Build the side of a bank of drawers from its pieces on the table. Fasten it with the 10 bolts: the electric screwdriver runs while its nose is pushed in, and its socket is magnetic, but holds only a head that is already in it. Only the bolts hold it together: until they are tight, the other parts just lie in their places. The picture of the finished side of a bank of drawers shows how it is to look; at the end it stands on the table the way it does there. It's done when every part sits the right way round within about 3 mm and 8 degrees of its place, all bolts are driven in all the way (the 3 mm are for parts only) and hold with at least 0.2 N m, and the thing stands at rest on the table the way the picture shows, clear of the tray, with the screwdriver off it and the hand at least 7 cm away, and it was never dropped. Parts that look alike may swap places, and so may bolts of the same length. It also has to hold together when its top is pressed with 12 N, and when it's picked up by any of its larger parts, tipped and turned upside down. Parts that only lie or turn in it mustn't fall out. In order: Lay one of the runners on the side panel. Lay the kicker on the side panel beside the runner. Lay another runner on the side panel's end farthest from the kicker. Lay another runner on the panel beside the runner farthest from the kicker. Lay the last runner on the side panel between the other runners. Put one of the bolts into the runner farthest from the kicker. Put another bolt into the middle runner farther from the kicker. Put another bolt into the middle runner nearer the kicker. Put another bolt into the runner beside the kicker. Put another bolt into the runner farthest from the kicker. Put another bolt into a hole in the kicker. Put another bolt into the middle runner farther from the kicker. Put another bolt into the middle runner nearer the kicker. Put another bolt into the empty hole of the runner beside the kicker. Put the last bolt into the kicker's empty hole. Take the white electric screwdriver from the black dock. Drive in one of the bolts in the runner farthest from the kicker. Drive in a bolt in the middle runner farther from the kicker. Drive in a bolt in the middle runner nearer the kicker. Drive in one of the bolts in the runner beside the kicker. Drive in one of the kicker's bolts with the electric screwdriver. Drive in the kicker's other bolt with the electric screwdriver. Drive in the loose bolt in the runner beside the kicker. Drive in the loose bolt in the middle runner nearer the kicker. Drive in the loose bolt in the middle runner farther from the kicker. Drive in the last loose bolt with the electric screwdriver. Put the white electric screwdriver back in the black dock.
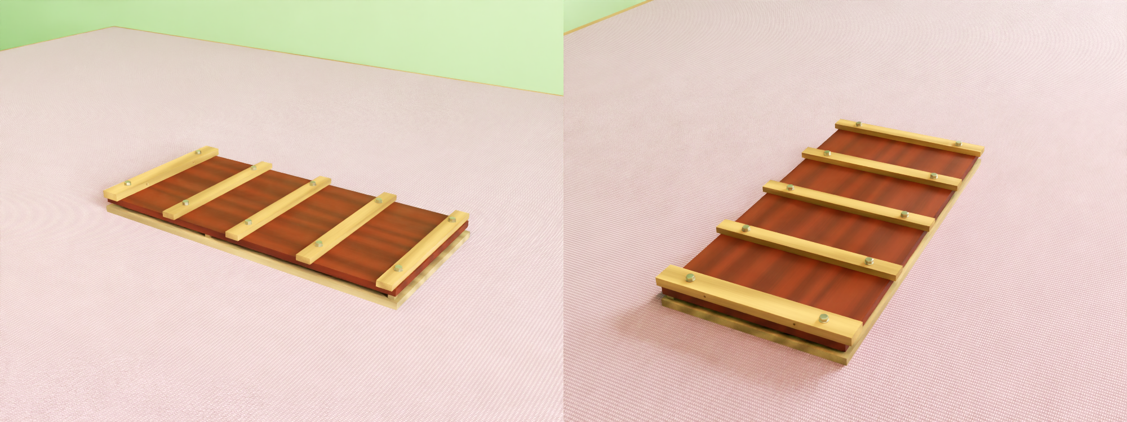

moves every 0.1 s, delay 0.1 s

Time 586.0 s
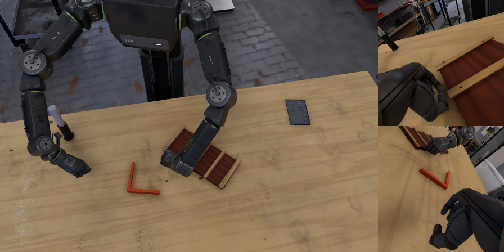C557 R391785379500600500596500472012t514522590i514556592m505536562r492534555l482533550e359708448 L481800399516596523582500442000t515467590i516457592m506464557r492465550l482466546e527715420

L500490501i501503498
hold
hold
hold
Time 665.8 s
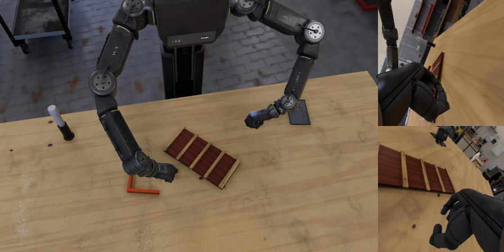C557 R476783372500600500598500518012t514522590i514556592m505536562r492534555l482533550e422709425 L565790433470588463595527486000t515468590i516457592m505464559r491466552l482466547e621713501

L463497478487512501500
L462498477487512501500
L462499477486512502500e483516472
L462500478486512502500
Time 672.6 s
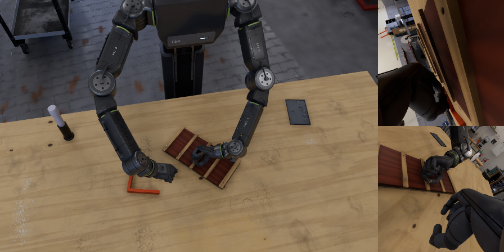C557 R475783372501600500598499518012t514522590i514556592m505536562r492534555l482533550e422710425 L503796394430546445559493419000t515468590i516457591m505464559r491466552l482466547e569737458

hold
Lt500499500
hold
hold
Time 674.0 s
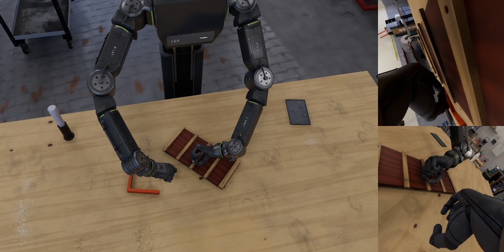C557 R475783373501600500598499518012t514522590i514556592m505536562r492534555l482533550e422709426 L502796394430546445559493419000t514467590i516457592m505464559r491466552l482466547e569737459

hold
hold
hold
hold
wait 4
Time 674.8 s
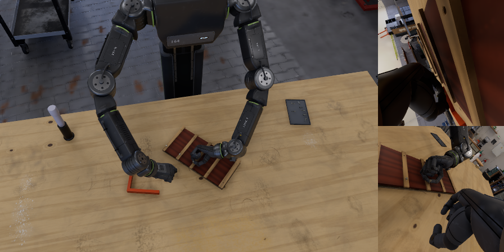C557 R475783373501600500598499518012t514522590i514556592m505536562r492534555l482533550e422710426 L502796394430546445559493419000t514467590i516457592m505464559r491466552l482466547e569737459

Lt501499500
hold
hold
R500501501 L500501501
R500502501 L500502501e497503499
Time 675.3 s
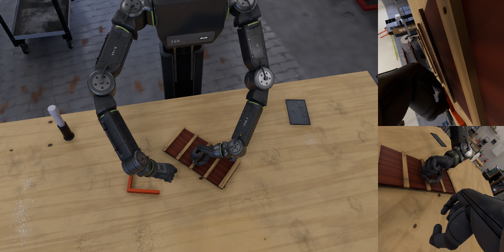C557 R475783373501600500598499518012t514522590i514556592m505536562r492534555l482533550e422710426 L502796394430546445559493419000t515467590i516457592m505464559r491466552l482466547e569737459

R501502502 L500502502
R501501502
hold
hold
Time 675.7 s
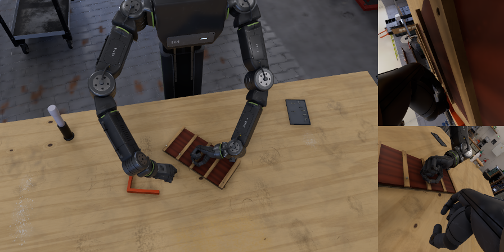C557 R475784373501600500598499519012t514522590i514556592m505536562r492534555l482533550e422710426 L502797394430546445559493419000t515467590i516457592m505464559r491466552l482466547e569738459

Lt500499499
R500499501
hold
hold
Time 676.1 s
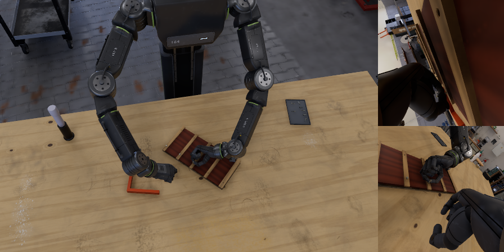C557 R475784373501600500598499518012t514522590i514556592m505536562r492534555l482533550e422710426 L502797394430546445559493419000t515467590i516457592m505464559r491466552l482466547e569738459

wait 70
Lt499499500
hold
hold
hold
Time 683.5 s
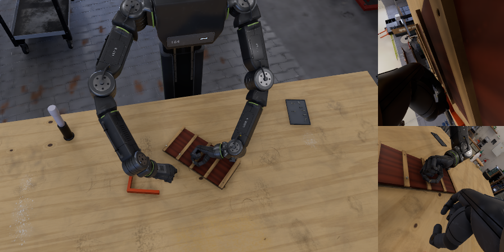C557 R475784372501600500598499518012t514522590i514556592m505536562r492534555l482533550e422711426 L502797394430546445559493419000t514468590i516457592m505464559r491466552l482466547e569738459

hold
hold
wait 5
Lt501499499
hold
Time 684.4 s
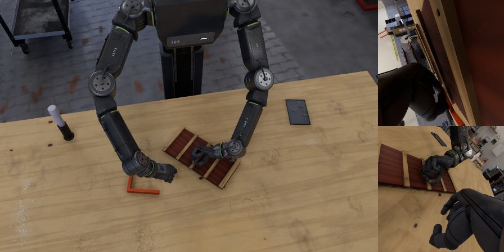C557 R475784372501600500598499518012t514522590i514556592m505536562r492534555l482533550e422711426 L502797394430546445559493419000t514467590i516457592m505464559r491466552l482466547e569738459

hold
Lt500499500
hold
hold
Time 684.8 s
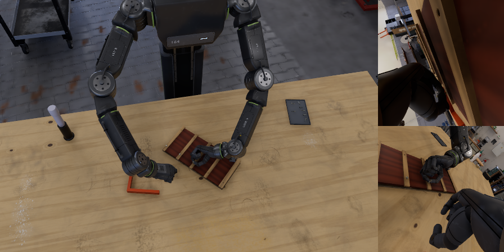C557 R475784372501600500598499518012t514522590i514556592m505536562r492534555l482533550e422711426 L502797394430546445559493419000t515468590i516457592m505464559r491466552l482466547e569738459

hold
hold
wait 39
Lt501499499
hold
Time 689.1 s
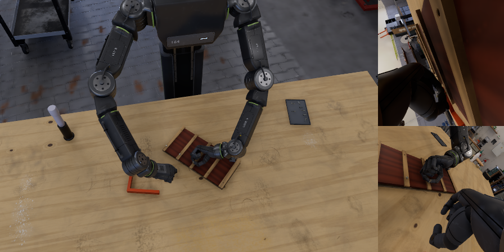C557 R475784372501600500598499518012t514522590i514556592m505536562r492534555l482533550e422711426 L502797394430546445559493419000t515468590i516457592m505464559r491466552l482466547e569738459

hold
hold
hold
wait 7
Lt500498500
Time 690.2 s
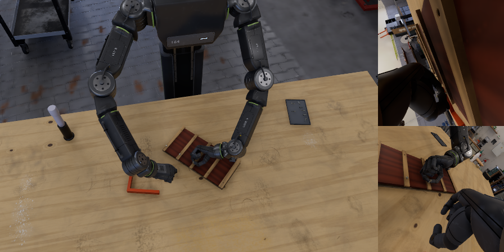C557 R475784372501600500598499518012t514522590i514556592m505536562r492534555l482533550e422711426 L502797394430546445559493419000t515468590i516457591m505464559r491466552l482466547e569738459

hold
hold
hold
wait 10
Lt499499499 B500499501
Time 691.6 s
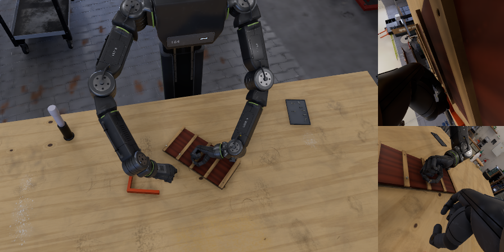C557 R475784372501600500598499518012t514522590i514556592m505536562r492534555l482533550e422711426 L502797394430546445559493419000t515467591i516456592m505464559r491466552l482466547e569738459

B500499502
hold
Lt500499499
L501499501
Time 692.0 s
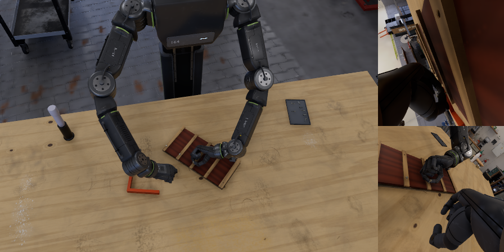C557 R475784372501600500598499519012t514522590i514556592m505536562r492534555l482533550e422711425 L502797394430546445559493420000t514467590i516456592m505464559r491466552l482466547e569738459

hold
hold
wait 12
R500500502 L500500501
hold
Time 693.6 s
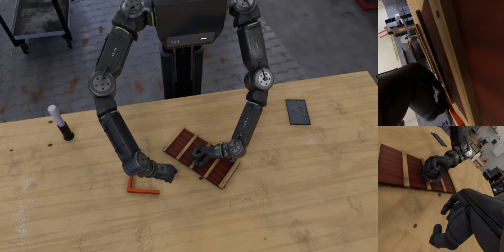C557 R475784372501600500598499519012t514522590i514556592m505536562r492534555l482533550e422711425 L503797394430546445559493420000t514468590i516456592m505464559r491466552l482466547e569738459

hold
hold
R501499501 L501499502
hold
hold
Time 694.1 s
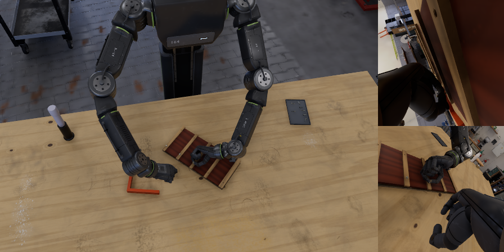C557 R475784372501600500598499519012t514522590i514556592m505536562r492534555l482533550e422711425 L502797394430546445559493420000t514468590i516456592m505464559r491466552l482466547e568738459

hold
hold
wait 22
Lt501499500
hold
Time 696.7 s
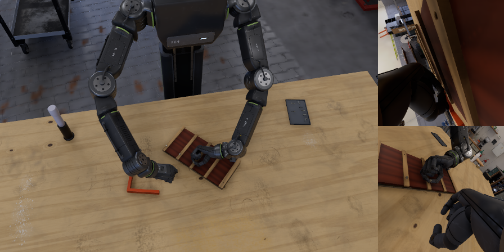C557 R476784372501600500598499519012t514522590i514556592m505536562r492534555l482533550e422711425 L503797394430546445559493420000t514468590i516456592m505464559r491466552l482466547e569738459

hold
hold
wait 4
Lt500498499
hold
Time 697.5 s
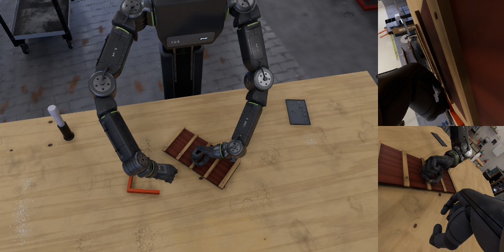C557 R476784372501600500598499519012t514522590i514556592m505536562r492534555l482533550e422711425 L503797394430546445559493420000t515468590i516457592m505464559r491466552l482466547e569738459

hold
hold
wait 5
Li500501500
hold
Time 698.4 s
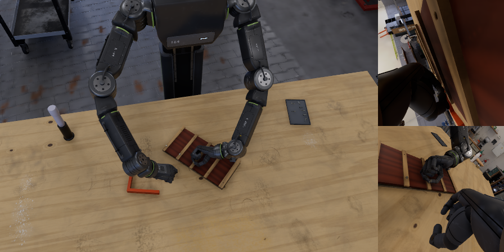C557 R476784372501600500598499519012t514522590i514556592m505536562r492534555l482533550e422711425 L503797394430546445559493420000t515467590i516456592m505464559r491466552l482466547e569738459

hold
Lt500499499
hold
hold
